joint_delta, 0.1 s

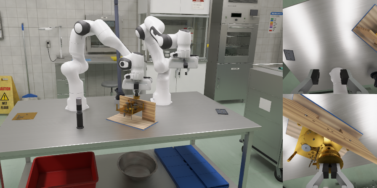R joints 51 9 -2 128 -1 43 -111, 417 43 196, 1 -2 -100, 33 94 -2, 4. L joints -53 -31 50 136 25 68 -31, 499 341 349, 0 1 -100, -23 -97 -1, 38. Camera 2079 -364 663, -93 25 -26, 25 97 2

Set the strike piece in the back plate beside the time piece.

R500508502500499488497501
